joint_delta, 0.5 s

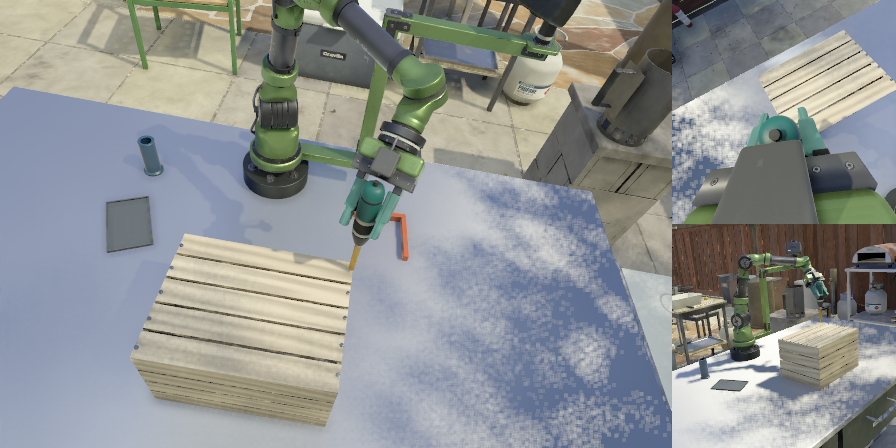R joints -19 6 30 95 -72 80 60, 399 213 339, 67 -24 -70, -34 -94 0, 39. Camera 820 168 840, -64 1 -77, -13 98 12

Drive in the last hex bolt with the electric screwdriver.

R499499499499500501499490
